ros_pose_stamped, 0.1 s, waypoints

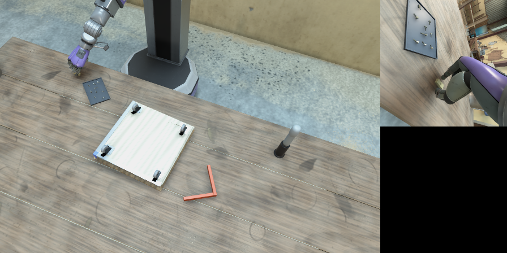R 638 -132 23, 3 -42 -91, 100 8 0, 11, tips 15 26 122, 15 70 123, 6 36 86, -9 32 78, -18 33 70. Base. Camera 1391 686 1107, -51 -14 -85, -35 93 5
pose: {position: {x: 0.6378, y: -0.1321, z: 0.0229}, orientation: {x: 0.661, y: 0.719, z: -0.146, w: 0.157}}
gripper: {position: 0.0114}
thumb: {thumb_x: 0.0152, thumb_y: 0.0265, thumb_z: 0.1220}
index: {index_x: 0.0155, index_y: 0.0695, index_z: 0.1231}
middle: {middle_x: 0.0064, middle_y: 0.0361, middle_z: 0.0864}
ring: {ring_x: -0.0088, ring_y: 0.0316, ring_z: 0.0782}
little: {little_x: -0.0184, little_y: 0.0326, little_z: 0.0701}
base: {forward: 0.0000, left: 0.0000, turn_left: 0.000}

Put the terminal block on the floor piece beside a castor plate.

pose: {position: {x: 0.6372, y: -0.1293, z: 0.0421}, orientation: {x: 0.661, y: 0.719, z: -0.146, w: 0.157}}
gripper: {position: 0.0115}
thumb: {thumb_x: 0.0154, thumb_y: 0.0263, thumb_z: 0.1220}
index: {index_x: 0.0153, index_y: 0.0702, index_z: 0.1231}
middle: {middle_x: 0.0064, middle_y: 0.0362, middle_z: 0.0865}
ring: {ring_x: -0.0086, ring_y: 0.0314, ring_z: 0.0777}
little: {little_x: -0.0183, little_y: 0.0327, little_z: 0.0701}
base: {forward: -0.0005, left: -0.0004, turn_left: 0.000}
